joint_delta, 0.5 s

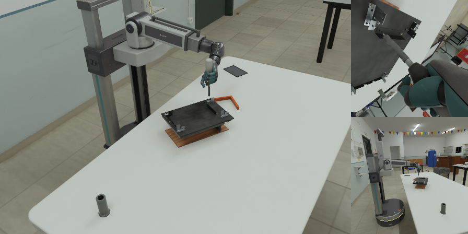R joints -2 83 50 -67 -78 -11, 584 -189 251, -40 -89 -19, 86 -30 -42, 0, tips 37 65 101, 19 32 73, 5 29 74, -8 26 68, -21 27 68. Torso joints 675. Base. Camera 1379 -1503 1103, -49 66 -57, 82 56 -4

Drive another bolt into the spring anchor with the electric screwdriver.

R525471520495535521500t498506497i501499492m500500498r500500490l503501485 B500500500
